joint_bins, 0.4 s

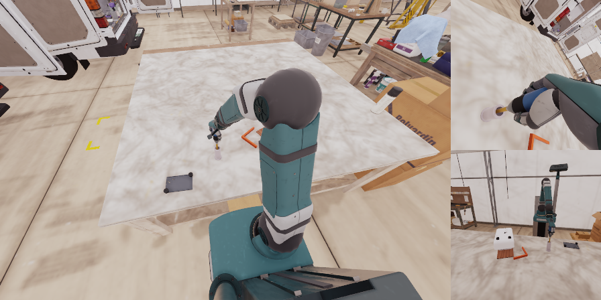R joints -12 18 121 7 -13, 551 112 194, -1 -14 -99, 92 38 -7, 25, tips 15 26 124, 24 70 125, 6 64 125. Torso joints 617. Base. Camera 13 161 800, 59 -10 -80, -17 -99 0

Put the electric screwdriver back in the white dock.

128 145 131 108 128 28 128 128 128 128 128 128 128 128 128 128 128 128 128
